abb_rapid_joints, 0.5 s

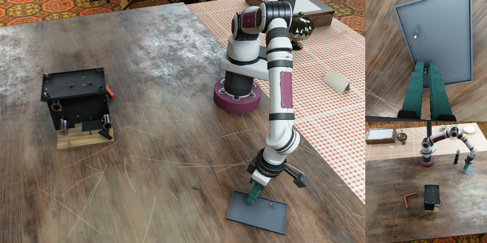R joints -27 54 81 -24 58 118, 420 183 21, -3 -14 -99, 98 -20 0, 9. Camera 1024 250 795, -68 -31 -66, -42 91 1
MoveAbsJ [-27.1,54.4,81.0,-23.8,58.4,118.5], vmax, fine, tool0;
g_MoveTo 8.6;

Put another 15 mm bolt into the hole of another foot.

MoveAbsJ [-27.0,54.9,80.8,-23.7,58.0,118.5], vmax, fine, tool0;
g_MoveTo 9.3;
